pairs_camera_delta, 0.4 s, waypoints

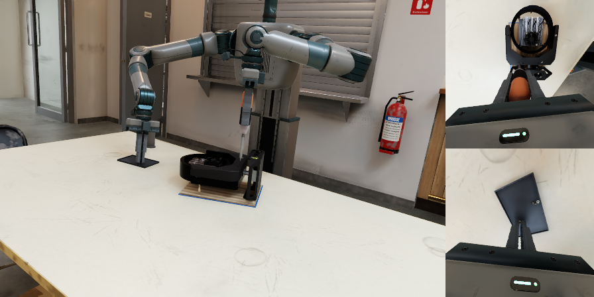R -342 47 1483, -9 99 4, 83 5 55, 6. L 73 -90 1158, -10 96 26, 7 -26 96, 35. Base. Camera 475, 8 -96 -26

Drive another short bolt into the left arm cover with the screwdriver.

R: position x=+1 y=-1 z=+3 rotation rx=+0.2 ry=+0.0 rz=-0.1 grip=+4 | L: position x=+0 y=-1 z=+0 grip=-10 | base forward=+0 left=+0 turn_left=+0.0
